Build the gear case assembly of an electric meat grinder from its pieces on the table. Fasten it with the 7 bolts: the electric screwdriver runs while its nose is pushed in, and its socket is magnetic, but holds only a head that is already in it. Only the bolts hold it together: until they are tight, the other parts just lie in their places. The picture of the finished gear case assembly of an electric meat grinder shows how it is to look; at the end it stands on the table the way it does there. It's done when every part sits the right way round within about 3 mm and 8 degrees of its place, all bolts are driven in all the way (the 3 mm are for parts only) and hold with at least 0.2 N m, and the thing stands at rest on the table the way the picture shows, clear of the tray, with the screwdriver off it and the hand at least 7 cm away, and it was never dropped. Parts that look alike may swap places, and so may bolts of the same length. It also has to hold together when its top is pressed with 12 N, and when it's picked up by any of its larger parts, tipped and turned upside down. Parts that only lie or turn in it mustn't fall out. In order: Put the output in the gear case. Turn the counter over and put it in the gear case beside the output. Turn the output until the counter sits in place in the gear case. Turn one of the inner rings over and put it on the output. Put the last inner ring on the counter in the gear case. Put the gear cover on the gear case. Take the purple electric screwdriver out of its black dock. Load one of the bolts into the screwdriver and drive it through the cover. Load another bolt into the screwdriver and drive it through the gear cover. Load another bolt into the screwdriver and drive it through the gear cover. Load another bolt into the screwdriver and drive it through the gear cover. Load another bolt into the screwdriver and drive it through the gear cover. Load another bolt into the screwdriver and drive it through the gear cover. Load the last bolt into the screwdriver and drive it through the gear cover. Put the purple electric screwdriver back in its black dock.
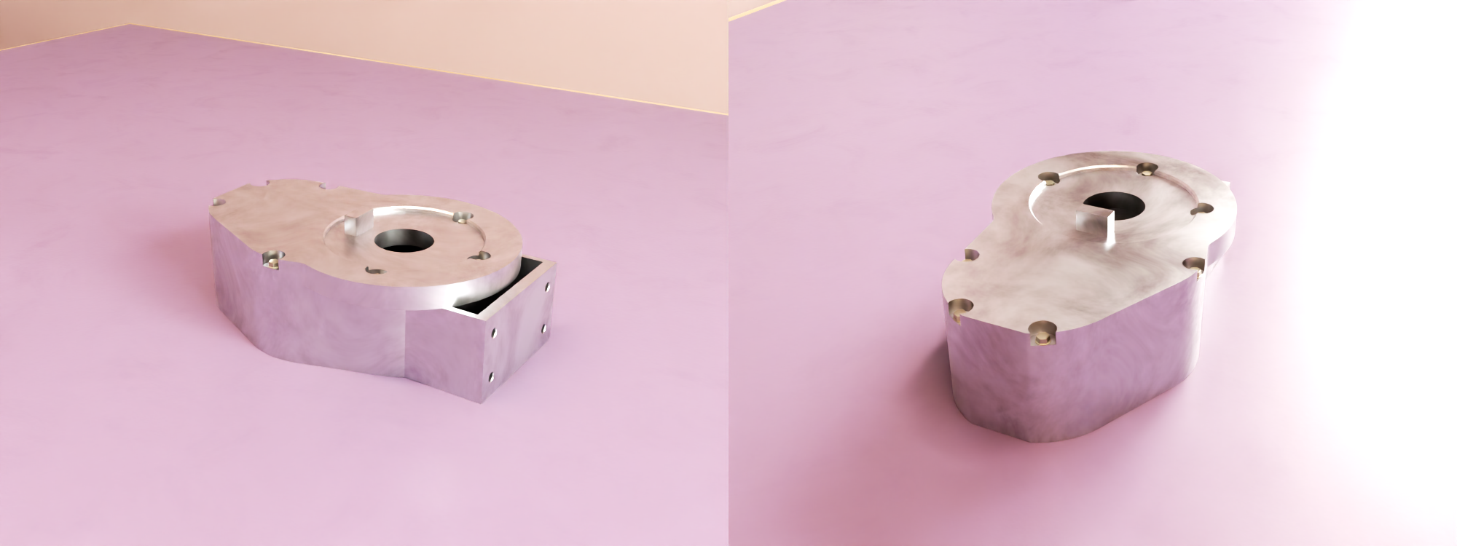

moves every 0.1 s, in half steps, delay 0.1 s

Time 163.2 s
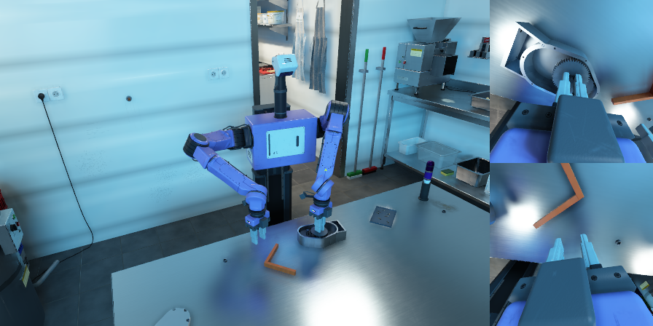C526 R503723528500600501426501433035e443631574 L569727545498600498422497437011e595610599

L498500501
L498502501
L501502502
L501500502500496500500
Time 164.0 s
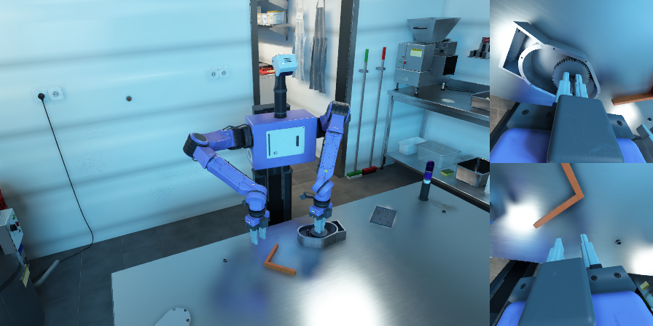C526 R503723528500600501426501433035e443631574 L569728545497600498422496437011e596611598

L500498500500510500500
L500498500500512500500
L500498500500506500500
L501500502500496500500
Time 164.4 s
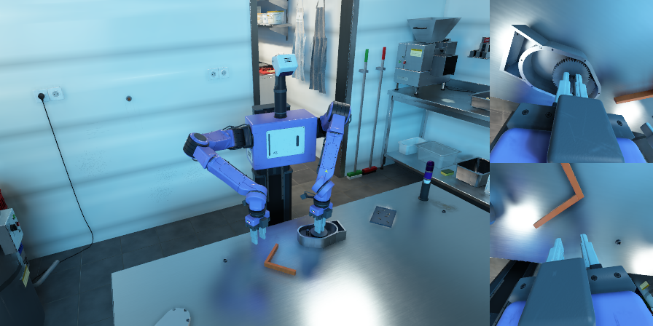C526 R503723528500600501426501433035e443631574 L569728545497600498419497441011e597611598

L501500502500488500500
L501500502500484500500
L499500503500490500500
L499500503500498500500
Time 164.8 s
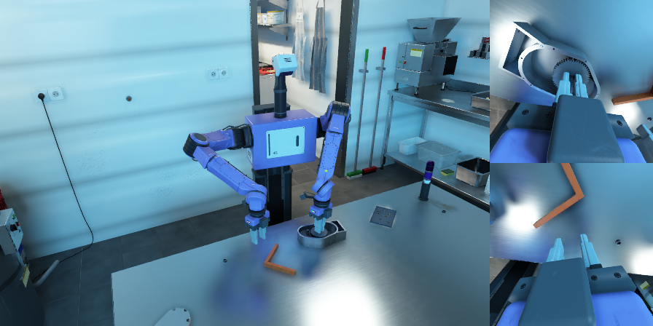C526 R503723528500600501426501433035e443631574 L569728545497600498424496436011e596611598

L499502503500506500500
L498504501500508500500
hold
L498504501502504499500
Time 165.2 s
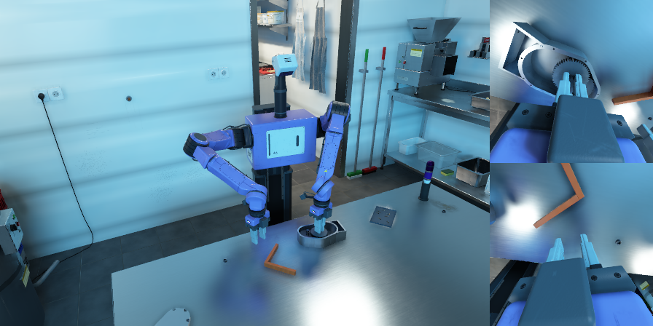C526 R503722528500600501426501433035e443631574 L569728545497600497422496438011e596611598

hold
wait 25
L499502503
L499496503
L499494503500502500500
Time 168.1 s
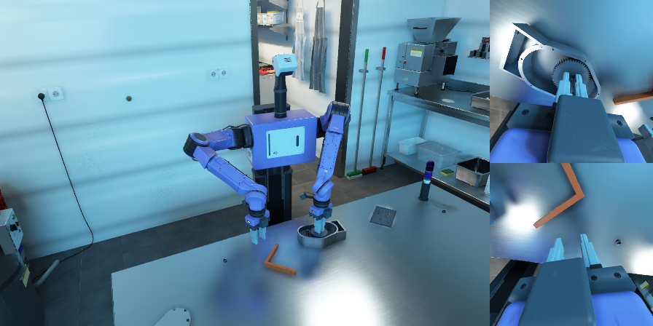C526 R503723528500600501426501433035e443631574 L569728545497600498421497439011e596611598

L501492502
L501494502500500500500
L499496503500496500500
L498498501500498500500
